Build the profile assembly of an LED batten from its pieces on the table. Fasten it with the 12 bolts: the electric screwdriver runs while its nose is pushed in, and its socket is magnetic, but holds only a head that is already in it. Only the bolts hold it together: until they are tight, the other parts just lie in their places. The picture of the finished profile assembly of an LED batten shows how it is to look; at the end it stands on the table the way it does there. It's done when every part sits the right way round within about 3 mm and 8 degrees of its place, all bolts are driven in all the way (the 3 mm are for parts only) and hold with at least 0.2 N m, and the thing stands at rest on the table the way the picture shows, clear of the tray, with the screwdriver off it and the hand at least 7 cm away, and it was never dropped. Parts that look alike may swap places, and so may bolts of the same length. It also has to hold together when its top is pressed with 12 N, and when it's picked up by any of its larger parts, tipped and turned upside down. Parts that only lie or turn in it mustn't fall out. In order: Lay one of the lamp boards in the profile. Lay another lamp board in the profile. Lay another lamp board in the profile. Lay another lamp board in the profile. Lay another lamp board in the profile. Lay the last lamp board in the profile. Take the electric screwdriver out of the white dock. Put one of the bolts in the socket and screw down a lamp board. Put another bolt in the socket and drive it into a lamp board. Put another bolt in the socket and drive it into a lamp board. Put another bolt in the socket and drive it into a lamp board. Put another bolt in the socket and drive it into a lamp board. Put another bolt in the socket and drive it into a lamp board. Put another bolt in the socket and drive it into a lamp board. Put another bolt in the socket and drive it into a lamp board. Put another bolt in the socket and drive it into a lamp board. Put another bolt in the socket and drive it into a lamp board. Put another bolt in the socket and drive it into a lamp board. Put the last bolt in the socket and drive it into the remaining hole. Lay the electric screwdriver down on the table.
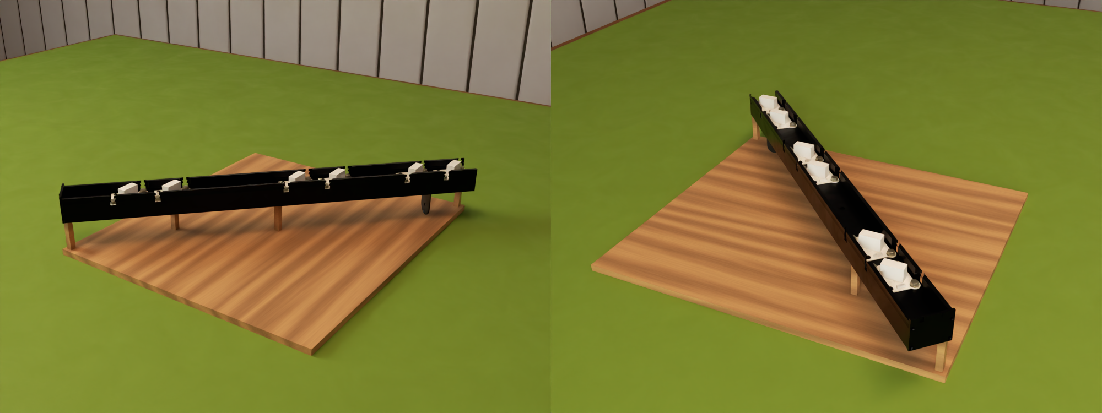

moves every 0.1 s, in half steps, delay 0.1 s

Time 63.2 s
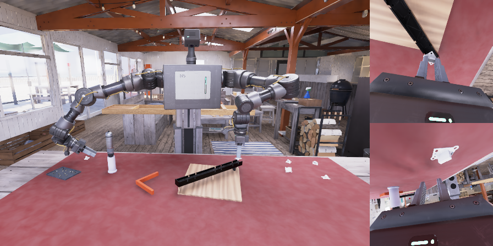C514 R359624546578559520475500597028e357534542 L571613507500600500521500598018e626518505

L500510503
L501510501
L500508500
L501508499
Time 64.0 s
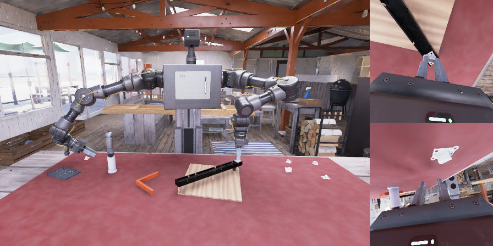C514 R359624546578559520475500597028e357534542 L571616507500600500521500598018e626521505

L501506501
L500504500
hold
hold
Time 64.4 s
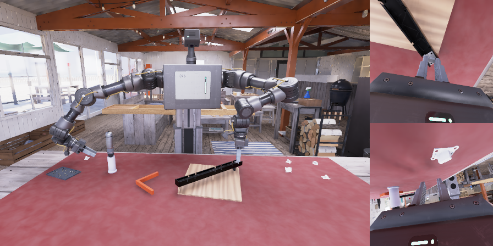C514 R359624546578559520475500597028e357534542 L571617508500600500521500598018e626522505

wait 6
L500502500
hold
L500504500
hold
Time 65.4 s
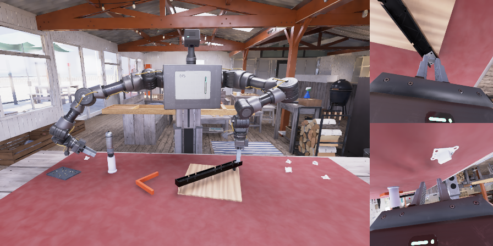C514 R359624546578559520475500597028e357534542 L571618508500600500521500598018e626522505

hold
L500502500
hold
L500500500
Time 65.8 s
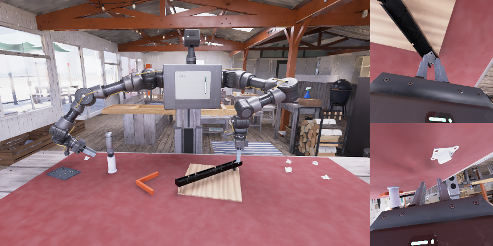C514 R359624546578559520475500597028e357534542 L571618507500600500521500598018e626522505

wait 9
L501500501500500500515
L501500501500500500506
hold
L500500500500500500497
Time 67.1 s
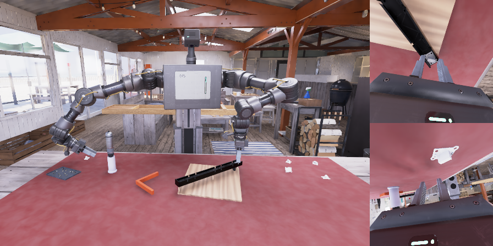C514 R359624546578559520475500597028e357534542 L571618508500600500521500598024e626522505

hold
hold
L500500500500500500497
hold
hold
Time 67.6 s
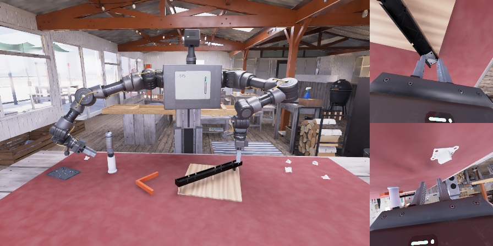C514 R359625546578559520475500597028e357534542 L571618508500600500521500598029e626522505

L500500500500500500497
hold
hold
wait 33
R499500501499500501500
